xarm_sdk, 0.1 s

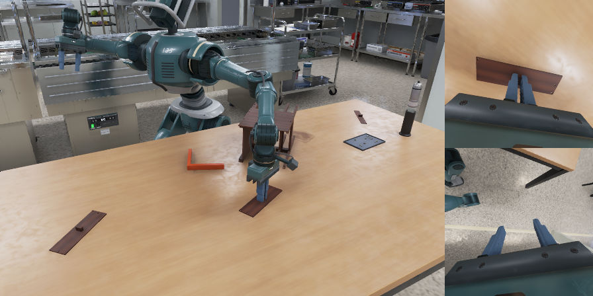R 385 -268 273, 29 10 -95, 96 -2 29, 59. L 368 700 17, -1 0 -100, 100 1 -1, 7. Base. Camera 1127 1142 621, -70 -55 -45, -62 79 0
right.set_servo_cartesian([385.3, -267.9, 272.6, 162.8, -5.9, 90.8])
right.set_gripper_position(454)
left.set_servo_cartesian([368.3, 699.8, 16.8, -179.7, 0.2, 90.4])
left.set_gripper_position(53)
base.move(0.0, 0.0, 0.0)

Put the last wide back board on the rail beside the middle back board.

left.set_servo_cartesian([368.4, 699.7, 19.7, -179.7, 0.2, 90.4])
left.set_gripper_position(0)
base.move(0.2, -0.1, 0.0)
